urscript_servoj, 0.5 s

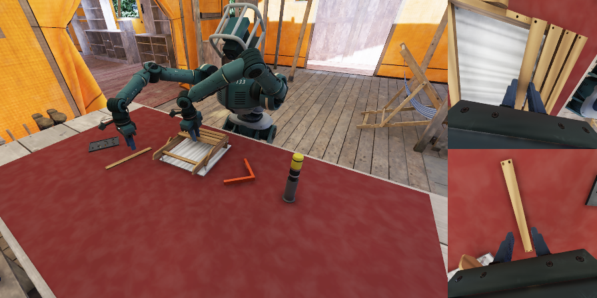R joints 110 29 -127 61 -61 76 33, 594 -270 64, -1 0 -100, -18 -98 0, 36. L joints 128 0 -129 90 -33 65 -26, 392 -26 89, -20 -2 -98, -97 -11 20, 21. Torso joints 235. Base. Camera 996 571 598, -67 -48 -57, -57 82 -2
servoj([1.9147, 0.5028, -2.2202, 1.0561, -1.0624, 1.3344, 0.5750]) # right
rq_move(172) # right
servoj([2.2335, -0.0074, -2.2572, 1.5729, -0.5709, 1.1296, -0.4523]) # left
rq_move(205) # left
set_torso([0.235])
set_base([0.000, 0.000, 0.0000])

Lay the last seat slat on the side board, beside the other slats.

servoj([1.8169, 0.5121, -2.1607, 1.0431, -1.1370, 1.2969, 0.5891]) # right
servoj([2.2259, -0.0103, -2.2621, 1.5750, -0.5753, 1.1193, -0.4513]) # left
rq_move(171) # left
set_torso([0.239])
set_base([0.000, 0.000, -0.0002])
